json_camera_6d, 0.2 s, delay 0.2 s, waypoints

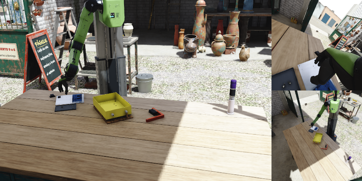R -526 8 2036, -4 92 39, -72 -30 63, 44, tips 15 17 124, 24 76 125, 6 76 125, -10 40 66. Base. Camera 1590, -3 -93 -37
{"arm": {"position": [-0.526, 0.008, 2.036], "rotation": [-0.692, 0.259, -0.673, -0.721, -0.297, 0.627], "gripper": 0.044, "thumb": [0.015, 0.017, 0.124], "index": [0.024, 0.076, 0.125], "middle": [0.006, 0.076, 0.125], "ring": [-0.010, 0.040, 0.066]}, "base": [0.000, 0.000, 0.000]}

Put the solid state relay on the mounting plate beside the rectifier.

{"arm": {"position": [-0.547, 0.008, 2.051], "rotation": [-0.722, 0.236, -0.650, -0.687, -0.346, 0.638], "gripper": 0.043, "thumb": [0.015, 0.018, 0.124], "index": [0.024, 0.077, 0.125], "middle": [0.006, 0.076, 0.125], "ring": [-0.010, 0.041, 0.066]}, "base": [0.000, 0.000, -0.102]}
